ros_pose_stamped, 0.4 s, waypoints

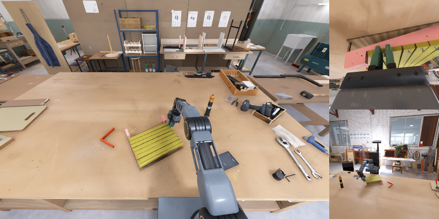R 645 124 833, -18 29 -94, -87 -50 1, 11. Base. Camera 25 167 1507, 76 1 -65, 1 -100 0
pose: {position: {x: 0.6452, y: 0.1241, z: 0.8333}, orientation: {x: -0.852, y: 0.494, z: 0.152, w: 0.080}}
gripper: {position: 0.0111}
base: {forward: 0.0000, left: 0.0000, turn_left: 0.000}

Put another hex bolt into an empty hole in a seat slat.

pose: {position: {x: 0.6428, y: 0.1213, z: 0.8430}, orientation: {x: -0.844, y: 0.505, z: 0.161, w: 0.082}}
gripper: {position: 0.0171}
base: {forward: 0.0002, left: 0.0000, turn_left: 0.000}
